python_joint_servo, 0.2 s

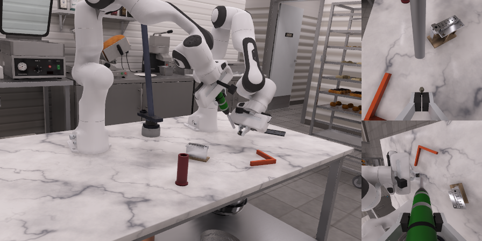R joints 91 -4 -53 135 54 35 -7, 472 11 1046, -1 62 -78, 4 -78 -62, 35. L joints -7 10 24 147 71 34 -138, 467 180 873, 0 -62 -79, -100 0 0, 2. Camera 1328 -910 1257, -74 62 -25, 63 77 6
right.servo_j([1.592, -0.063, -0.929, 2.354, 0.936, 0.604, -0.130])
right.gripper.move(0.035)
left.servo_j([-0.118, 0.170, 0.412, 2.562, 1.247, 0.600, -2.414])
left.gripper.move(0.002)

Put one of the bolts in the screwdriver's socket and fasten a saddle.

right.servo_j([1.606, -0.033, -0.918, 2.348, 1.025, 0.580, -0.141])
right.gripper.move(0.000)
left.servo_j([-0.119, 0.169, 0.412, 2.563, 1.248, 0.600, -2.415])
left.gripper.move(0.000)
